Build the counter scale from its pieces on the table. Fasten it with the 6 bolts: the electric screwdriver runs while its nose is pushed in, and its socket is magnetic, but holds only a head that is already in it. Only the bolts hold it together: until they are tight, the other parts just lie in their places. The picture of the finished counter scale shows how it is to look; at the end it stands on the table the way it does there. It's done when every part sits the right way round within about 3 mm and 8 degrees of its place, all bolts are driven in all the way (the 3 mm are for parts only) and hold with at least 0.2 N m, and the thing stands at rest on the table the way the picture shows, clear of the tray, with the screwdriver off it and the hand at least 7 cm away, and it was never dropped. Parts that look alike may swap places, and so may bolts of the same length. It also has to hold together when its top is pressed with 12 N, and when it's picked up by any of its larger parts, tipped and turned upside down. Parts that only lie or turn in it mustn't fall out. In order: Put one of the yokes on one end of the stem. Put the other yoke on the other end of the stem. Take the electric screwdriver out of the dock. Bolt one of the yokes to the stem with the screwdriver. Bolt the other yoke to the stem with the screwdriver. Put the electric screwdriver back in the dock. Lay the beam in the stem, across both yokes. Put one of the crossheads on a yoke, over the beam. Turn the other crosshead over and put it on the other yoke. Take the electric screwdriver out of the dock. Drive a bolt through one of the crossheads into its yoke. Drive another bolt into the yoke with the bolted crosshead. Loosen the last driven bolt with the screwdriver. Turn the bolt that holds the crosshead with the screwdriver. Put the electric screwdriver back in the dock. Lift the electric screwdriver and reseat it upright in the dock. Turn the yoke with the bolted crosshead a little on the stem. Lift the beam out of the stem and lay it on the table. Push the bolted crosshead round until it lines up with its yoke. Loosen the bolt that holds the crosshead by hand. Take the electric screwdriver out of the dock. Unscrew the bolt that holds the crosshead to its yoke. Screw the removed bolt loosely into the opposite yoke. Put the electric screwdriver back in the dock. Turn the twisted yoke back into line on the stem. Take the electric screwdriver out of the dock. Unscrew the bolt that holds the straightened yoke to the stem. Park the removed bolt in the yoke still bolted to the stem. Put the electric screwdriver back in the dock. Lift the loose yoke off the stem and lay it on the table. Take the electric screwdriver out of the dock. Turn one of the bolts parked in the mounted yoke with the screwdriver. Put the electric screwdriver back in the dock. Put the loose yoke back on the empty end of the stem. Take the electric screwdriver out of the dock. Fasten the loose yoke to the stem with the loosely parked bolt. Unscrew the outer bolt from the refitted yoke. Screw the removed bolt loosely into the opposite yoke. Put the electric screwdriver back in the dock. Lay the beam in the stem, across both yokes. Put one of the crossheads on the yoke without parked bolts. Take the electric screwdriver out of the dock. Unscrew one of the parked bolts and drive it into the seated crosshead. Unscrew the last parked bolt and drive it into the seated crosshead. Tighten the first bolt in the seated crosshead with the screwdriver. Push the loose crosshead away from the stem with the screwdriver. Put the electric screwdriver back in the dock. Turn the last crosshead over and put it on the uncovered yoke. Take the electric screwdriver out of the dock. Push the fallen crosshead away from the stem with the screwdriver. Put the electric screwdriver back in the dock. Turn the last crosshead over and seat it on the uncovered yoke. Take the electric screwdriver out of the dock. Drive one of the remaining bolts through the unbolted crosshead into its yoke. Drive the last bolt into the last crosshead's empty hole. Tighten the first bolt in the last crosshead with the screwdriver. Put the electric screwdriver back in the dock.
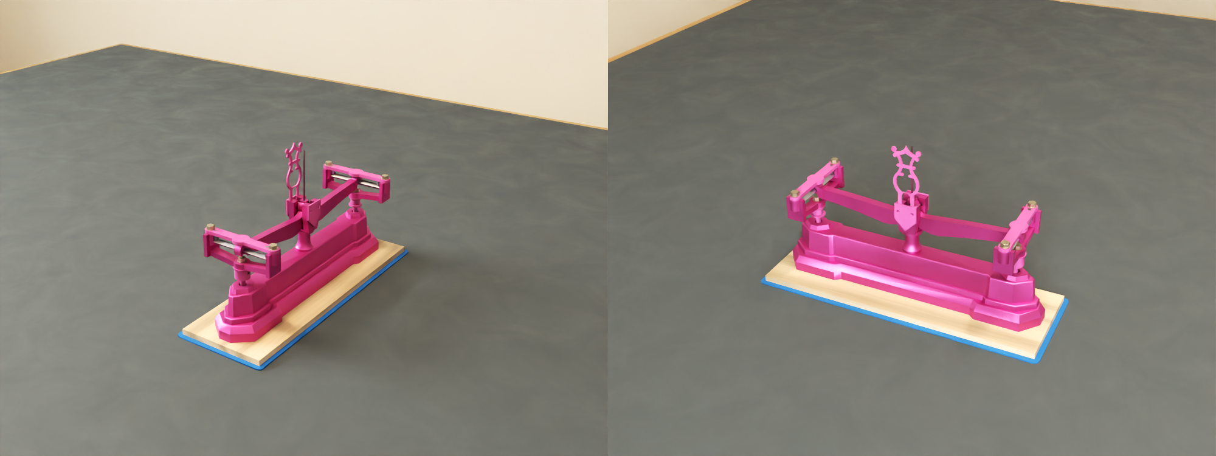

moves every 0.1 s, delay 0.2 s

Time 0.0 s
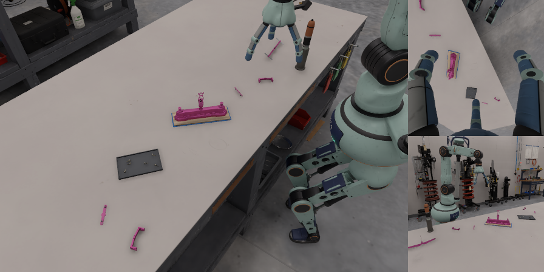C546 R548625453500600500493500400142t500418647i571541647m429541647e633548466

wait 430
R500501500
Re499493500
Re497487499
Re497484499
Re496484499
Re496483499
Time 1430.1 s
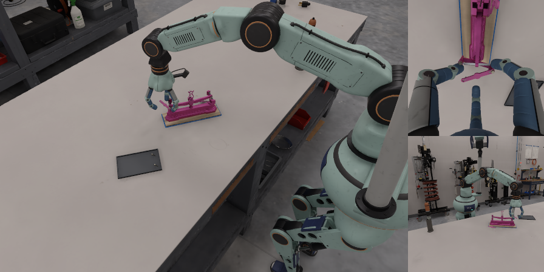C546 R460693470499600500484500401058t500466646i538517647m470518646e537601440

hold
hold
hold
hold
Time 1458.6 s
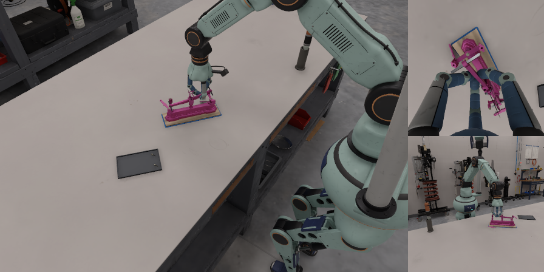C546 R494691482501600499433500426001t500491643i510506644m496500640e553577446

hold
R499500500i469482472
hold
hold
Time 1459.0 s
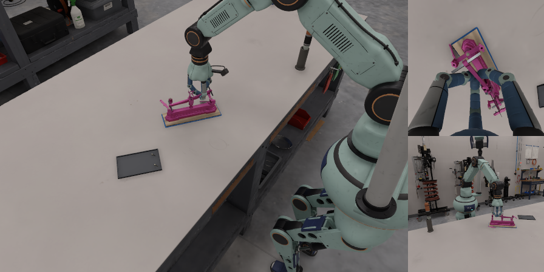C546 R493691482501600499433500425000t500491642i510506644m496500640e553577446

hold
hold
hold
hold
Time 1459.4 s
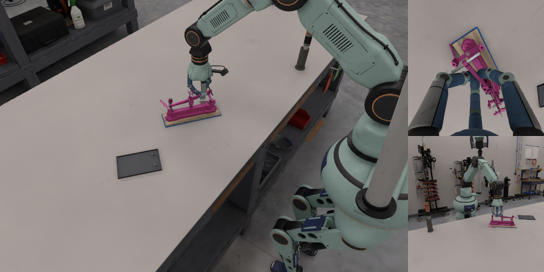C546 R493691482501600499433500425000t500491642i510505644m496500640e553577446

hold
hold
hold
hold
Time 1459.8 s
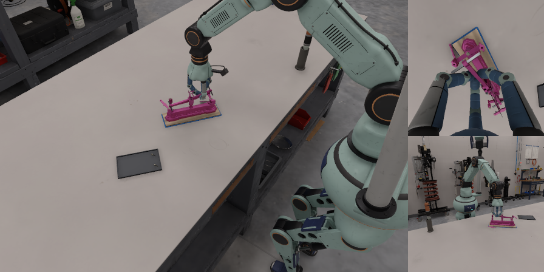C546 R493691482501600499433500425000t500491642i510505644m496500640e553577446

hold
hold
hold
hold
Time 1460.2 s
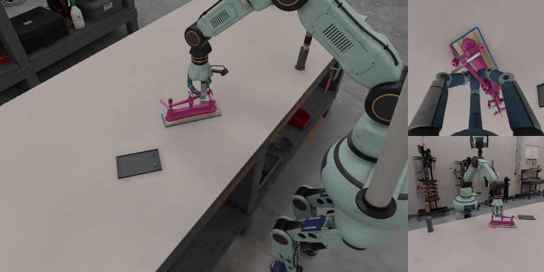C546 R493691482501600499433500425000t500491642i510505644m496500640e553577446

hold
hold
hold
hold
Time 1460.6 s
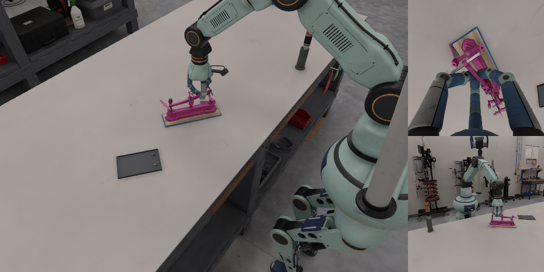C546 R493691482501600499433500425000t500491642i510505644m496500640e553577446

hold
hold
hold
hold
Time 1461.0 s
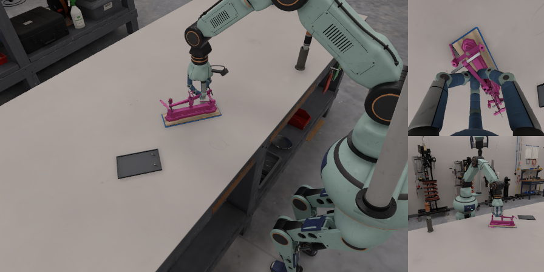C546 R493691482501600499433500425000t500491642i510505644m496500640e553577446

hold
hold
hold
hold
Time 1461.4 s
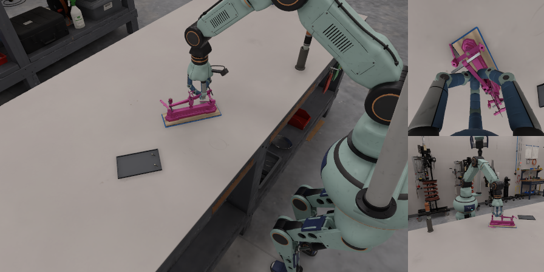C546 R493691482501600499433500425000t500491642i510505644m496500640e553577446

hold
hold
hold
hold
